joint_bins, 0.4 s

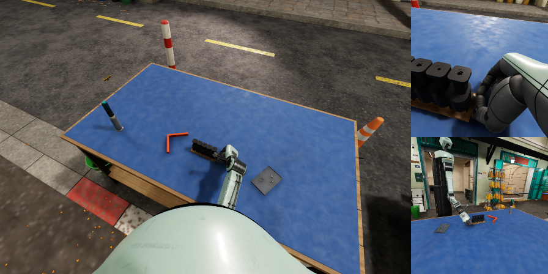R joints 25 5 85 23 -49 12, 632 -139 0, 30 42 -86, 81 -59 -1, 0, tips 22 47 128, 25 63 131, 8 52 79, -13 49 71. Torso joints 673. Base. Camera 104 -7 886, 61 -6 -79, -10 -100 0

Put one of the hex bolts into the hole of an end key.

131 128 131 130 124 126 0 128 128 128 128 128 128 128 129 126 128 130 126 128 128 128 128
